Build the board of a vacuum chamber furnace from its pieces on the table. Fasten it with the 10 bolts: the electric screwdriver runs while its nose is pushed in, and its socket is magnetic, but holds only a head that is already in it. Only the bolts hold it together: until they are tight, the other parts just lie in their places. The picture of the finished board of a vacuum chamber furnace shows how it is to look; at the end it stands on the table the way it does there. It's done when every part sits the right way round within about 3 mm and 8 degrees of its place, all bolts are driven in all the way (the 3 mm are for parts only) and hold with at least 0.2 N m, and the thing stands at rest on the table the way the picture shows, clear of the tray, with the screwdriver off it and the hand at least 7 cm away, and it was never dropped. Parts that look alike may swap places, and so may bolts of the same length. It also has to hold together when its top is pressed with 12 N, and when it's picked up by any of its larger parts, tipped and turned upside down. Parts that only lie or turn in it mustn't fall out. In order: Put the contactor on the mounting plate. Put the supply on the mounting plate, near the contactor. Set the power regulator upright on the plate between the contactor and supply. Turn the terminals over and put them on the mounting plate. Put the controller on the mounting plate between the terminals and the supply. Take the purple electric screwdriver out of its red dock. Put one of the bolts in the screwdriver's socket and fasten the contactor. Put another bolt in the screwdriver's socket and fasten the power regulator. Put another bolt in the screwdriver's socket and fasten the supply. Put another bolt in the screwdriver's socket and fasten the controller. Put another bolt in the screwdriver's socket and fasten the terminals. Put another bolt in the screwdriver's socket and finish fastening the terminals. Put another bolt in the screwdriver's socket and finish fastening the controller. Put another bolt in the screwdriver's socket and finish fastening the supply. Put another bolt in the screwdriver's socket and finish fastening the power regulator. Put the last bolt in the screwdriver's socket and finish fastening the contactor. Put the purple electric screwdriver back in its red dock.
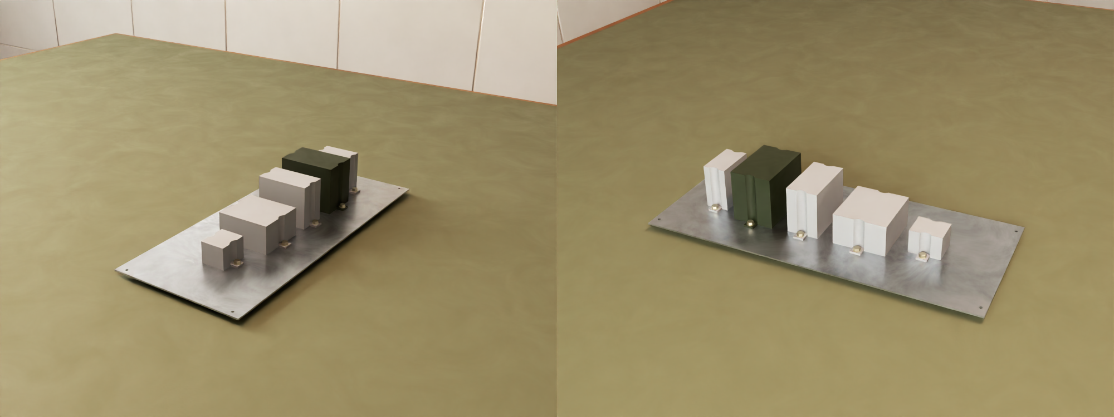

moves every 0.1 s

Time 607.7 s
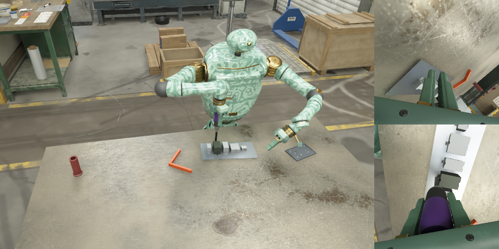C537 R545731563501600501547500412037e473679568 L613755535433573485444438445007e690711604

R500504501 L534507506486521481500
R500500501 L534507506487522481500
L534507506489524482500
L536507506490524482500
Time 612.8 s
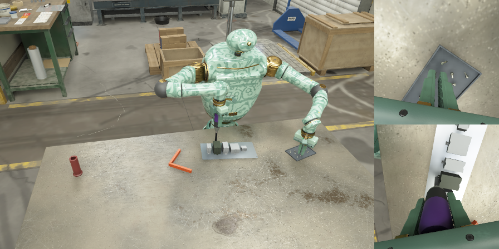C537 R545731564501600500547500412037e473680568 L663769543499600500426499567007e695706609

hold
hold
hold
hold
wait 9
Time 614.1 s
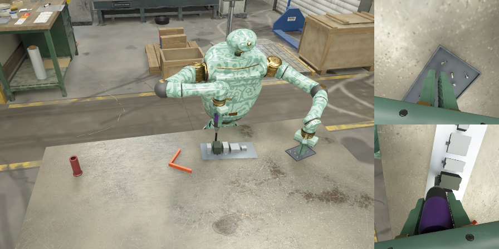C537 R545731564501600500547500412037e473680568 L663769543499600500426499567007e695706609

hold
hold
hold
hold
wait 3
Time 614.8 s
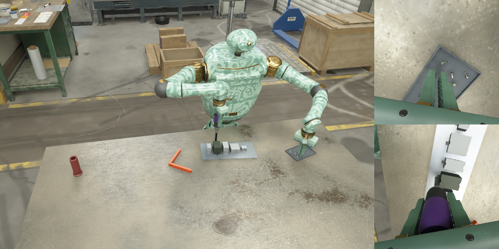C537 R545731564501600500547500412037e473680568 L663769543499600500426499567007e695706609

hold
hold
hold
hold
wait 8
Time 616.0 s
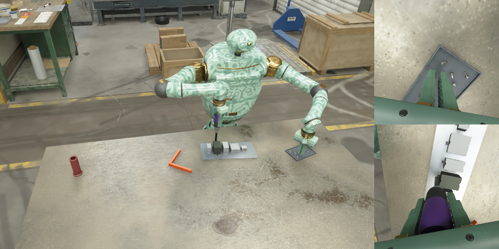C537 R545731564501600500547500412037e473680568 L663769543499600500426499567007e695706609

hold
hold
hold
hold
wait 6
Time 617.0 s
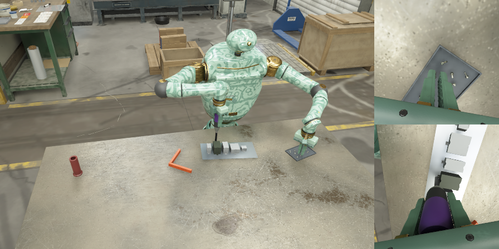C537 R545731564501600500547500412037e473680568 L663769543499600500426499567007e695706609

hold
hold
hold
hold
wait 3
